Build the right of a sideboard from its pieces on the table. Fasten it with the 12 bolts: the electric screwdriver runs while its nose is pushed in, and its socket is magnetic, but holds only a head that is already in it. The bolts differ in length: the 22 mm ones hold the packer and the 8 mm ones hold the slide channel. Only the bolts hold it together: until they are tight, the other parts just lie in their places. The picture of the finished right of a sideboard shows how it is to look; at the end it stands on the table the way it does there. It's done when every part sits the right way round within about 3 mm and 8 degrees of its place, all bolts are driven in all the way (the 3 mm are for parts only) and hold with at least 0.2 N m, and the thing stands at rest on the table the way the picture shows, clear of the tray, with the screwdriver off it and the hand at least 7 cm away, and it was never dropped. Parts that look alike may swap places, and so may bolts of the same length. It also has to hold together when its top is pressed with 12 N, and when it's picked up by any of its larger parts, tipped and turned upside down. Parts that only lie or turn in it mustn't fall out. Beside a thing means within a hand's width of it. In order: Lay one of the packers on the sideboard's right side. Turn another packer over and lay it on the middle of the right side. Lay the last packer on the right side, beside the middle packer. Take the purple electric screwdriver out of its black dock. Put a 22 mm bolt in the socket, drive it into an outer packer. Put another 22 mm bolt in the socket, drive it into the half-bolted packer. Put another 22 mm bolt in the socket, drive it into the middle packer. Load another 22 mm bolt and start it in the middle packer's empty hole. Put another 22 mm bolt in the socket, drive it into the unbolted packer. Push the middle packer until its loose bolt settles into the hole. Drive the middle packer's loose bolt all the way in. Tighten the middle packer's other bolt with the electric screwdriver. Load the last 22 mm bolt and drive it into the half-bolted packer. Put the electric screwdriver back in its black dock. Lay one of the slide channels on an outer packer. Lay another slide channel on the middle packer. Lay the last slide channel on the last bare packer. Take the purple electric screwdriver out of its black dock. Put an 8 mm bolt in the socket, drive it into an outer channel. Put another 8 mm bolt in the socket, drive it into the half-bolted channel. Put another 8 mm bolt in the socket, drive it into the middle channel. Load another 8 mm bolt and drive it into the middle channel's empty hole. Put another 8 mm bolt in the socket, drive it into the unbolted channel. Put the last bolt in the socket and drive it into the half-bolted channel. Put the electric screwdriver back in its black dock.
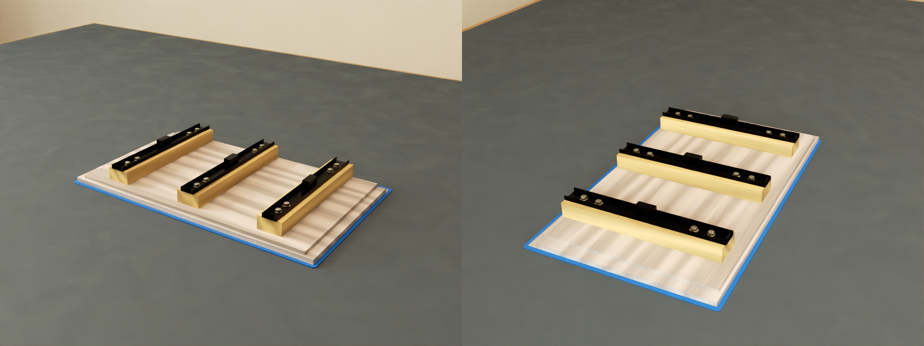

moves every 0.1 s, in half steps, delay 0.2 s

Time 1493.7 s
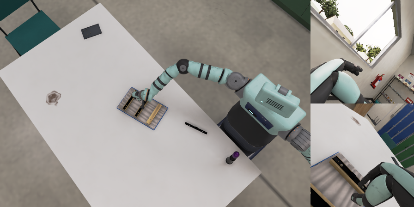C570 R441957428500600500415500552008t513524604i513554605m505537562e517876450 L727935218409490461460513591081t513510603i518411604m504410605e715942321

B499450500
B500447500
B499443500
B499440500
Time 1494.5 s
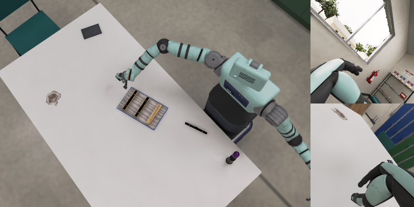C570 R410957466500600500415500552008t513524604i513554605m505537562e485876489 L695935255409490461460513591081t513510603i518411604m504410605e683941360

B499429500
B500429499
B500428499
B499428500
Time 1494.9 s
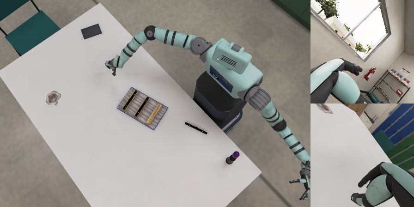C570 R390957490500600500415500552008t513524604i513554605m505537562e464876514 L675935280408490461460513591081t513510603i518411604m504410605e663942384

B499429500
B499429500
B499430500
B499432499
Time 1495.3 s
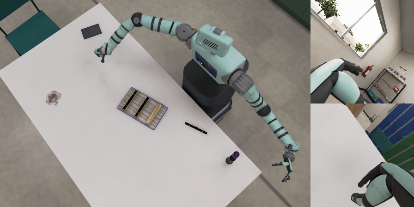C570 R369957515500600500415500553008t513524604i513554605m505537562e444876539 L654935304408490461460513591081t513510603i518411604m504410605e642942409

B499434499
B499436500
B499440500
B499443500
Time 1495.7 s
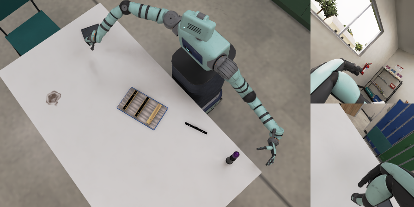C570 R350957539500600500415500553008t513524604i513554605m505537562e425876562 L634935328408490461460513591081t513510603i518411604m504410605e623942431

B500446500
B500450499
B499454499
B499458500
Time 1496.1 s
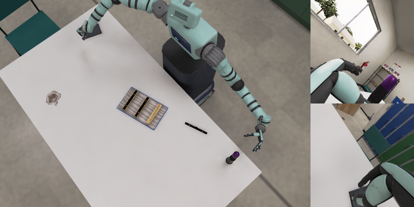C570 R334957559500600500415500553008t513524604i513554605m505537562e410876581 L618935347408490461460514591081t513510603i518411604m504410605e607942450

B500462500
B500468500
B499473500
B499478500
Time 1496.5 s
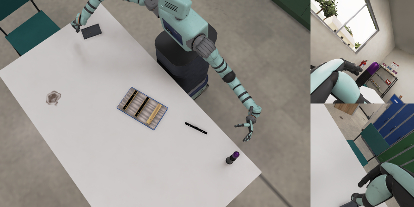C570 R322957573500600500415500553008t513524604i513554605m505537562e399876594 L606935361408490462460514591081t513510603i518411604m504410605e597942463

B500483500
B500489500
B500494500
hold
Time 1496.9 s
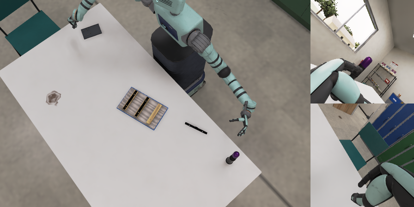C570 R317957580500600500415500553008t513524604i513554605m505537562e394876600 L601935368408490462460514591081t513510603i518411604m504410605e592941469

hold
hold
hold
hold
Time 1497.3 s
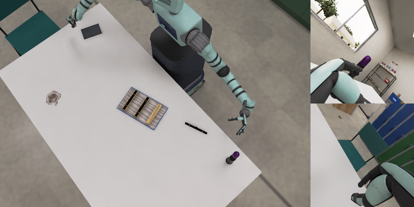C570 R316957580500600500415500553008t513524604i513554605m505537562e393876600 L600935368408490462460513591081t513510603i518411604m504410605e591942470

hold
hold
hold
hold
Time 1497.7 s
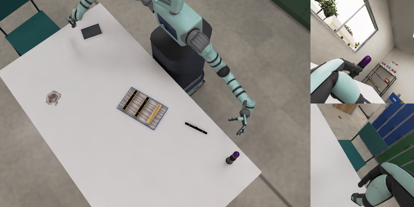C570 R316957580500600500415500553008t513524604i513554605m505537562e393876600 L600935368408490462460513591081t513510603i518411604m504410605e591942470

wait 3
Li499500500m500503500
Li498500499m500520498
Li496500499m500543484
Li496499499m501547463
Lm502530463
Lm501511476
